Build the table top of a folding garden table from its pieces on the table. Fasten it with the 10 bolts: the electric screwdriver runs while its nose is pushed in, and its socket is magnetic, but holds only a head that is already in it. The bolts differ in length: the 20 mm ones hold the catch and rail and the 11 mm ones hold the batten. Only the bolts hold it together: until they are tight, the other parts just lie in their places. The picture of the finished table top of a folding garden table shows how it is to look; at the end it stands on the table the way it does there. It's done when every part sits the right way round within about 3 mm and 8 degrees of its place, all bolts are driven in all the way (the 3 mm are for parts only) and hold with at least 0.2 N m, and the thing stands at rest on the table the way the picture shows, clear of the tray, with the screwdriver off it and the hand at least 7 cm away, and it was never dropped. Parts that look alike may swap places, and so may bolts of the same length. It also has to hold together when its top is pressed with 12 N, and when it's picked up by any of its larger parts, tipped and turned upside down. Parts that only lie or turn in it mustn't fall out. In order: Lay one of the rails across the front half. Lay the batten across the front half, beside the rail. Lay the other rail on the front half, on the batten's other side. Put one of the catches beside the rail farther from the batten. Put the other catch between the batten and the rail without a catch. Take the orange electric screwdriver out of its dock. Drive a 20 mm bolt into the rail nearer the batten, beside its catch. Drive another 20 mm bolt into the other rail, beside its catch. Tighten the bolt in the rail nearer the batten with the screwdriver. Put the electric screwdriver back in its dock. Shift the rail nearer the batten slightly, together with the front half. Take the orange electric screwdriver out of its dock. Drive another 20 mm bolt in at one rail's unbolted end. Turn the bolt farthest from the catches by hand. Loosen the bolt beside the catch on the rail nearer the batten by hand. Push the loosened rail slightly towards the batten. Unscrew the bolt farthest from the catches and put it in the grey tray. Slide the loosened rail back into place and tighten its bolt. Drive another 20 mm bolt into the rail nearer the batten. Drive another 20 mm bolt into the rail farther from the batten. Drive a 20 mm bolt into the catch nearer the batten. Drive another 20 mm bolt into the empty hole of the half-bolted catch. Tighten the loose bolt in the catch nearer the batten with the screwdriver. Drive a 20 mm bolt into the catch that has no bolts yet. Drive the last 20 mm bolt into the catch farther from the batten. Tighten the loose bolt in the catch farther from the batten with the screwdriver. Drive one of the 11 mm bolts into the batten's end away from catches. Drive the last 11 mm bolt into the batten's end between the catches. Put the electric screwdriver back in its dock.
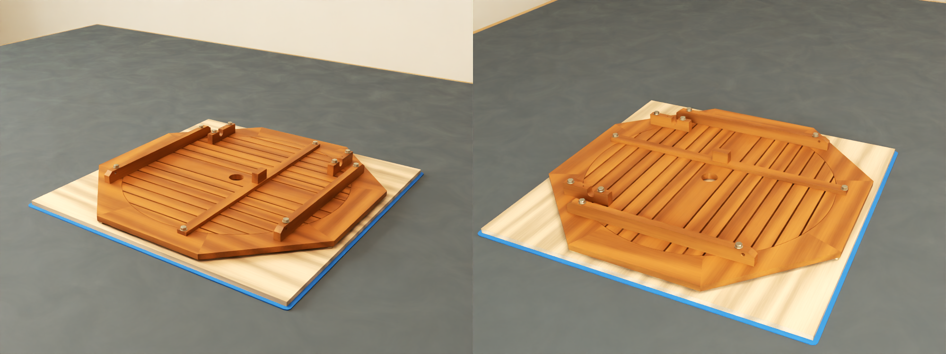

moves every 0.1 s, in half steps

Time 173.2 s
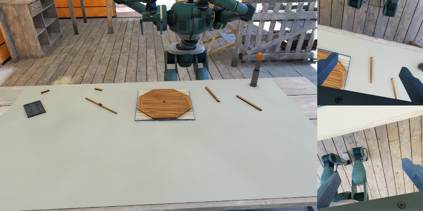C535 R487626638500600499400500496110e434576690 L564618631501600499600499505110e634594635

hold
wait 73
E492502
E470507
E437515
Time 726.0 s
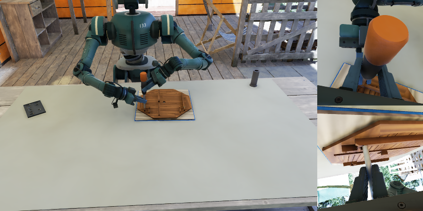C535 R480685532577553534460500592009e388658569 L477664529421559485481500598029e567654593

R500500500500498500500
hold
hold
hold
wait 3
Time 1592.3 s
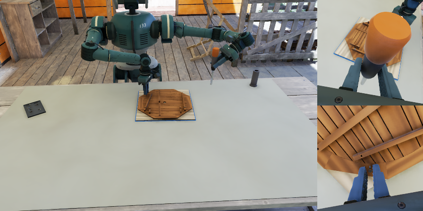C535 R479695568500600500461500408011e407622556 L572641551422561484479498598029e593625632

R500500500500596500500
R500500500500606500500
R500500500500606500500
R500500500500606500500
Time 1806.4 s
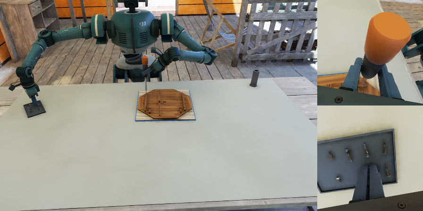C535 R316702549500600500439500579002e326623619 L477658568424561524530499595029e575650601

hold
hold
hold
hold
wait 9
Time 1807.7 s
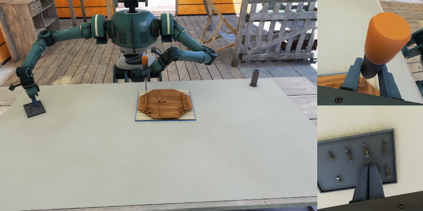C535 R316702549500600500439500579002e326623619 L477658568424561524530499595029e575650601

hold
hold
hold
hold
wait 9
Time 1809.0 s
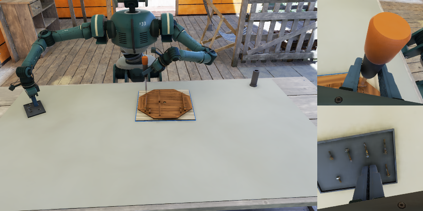C535 R316702549500600500439500579002e326623619 L477658568424561524530499595029e575650601

hold
hold
hold
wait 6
L500502500
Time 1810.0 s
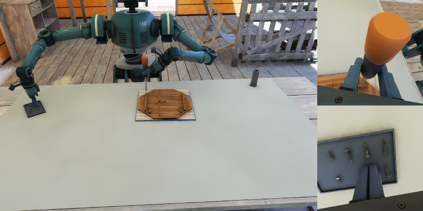C535 R316702549500600500439500579002e326623619 L477658568424561524530499595029e575650601

L500504500
L500506500
L500506500
L502508500
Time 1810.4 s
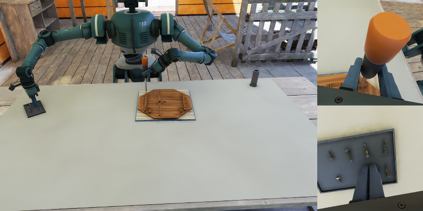C535 R316702549500600500439500579002e326623619 L477660568424561524530499595029e575650601

L502510500
L500510500
L500508500
L500508500
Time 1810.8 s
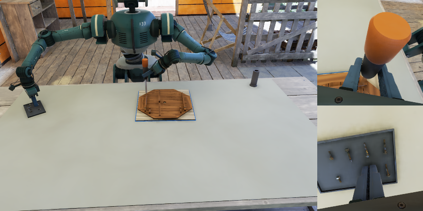C535 R316702549500600500439500579002e326623619 L477662568424561525530499595029e575651602

L500508500
L500508500
L502508500
L500498500
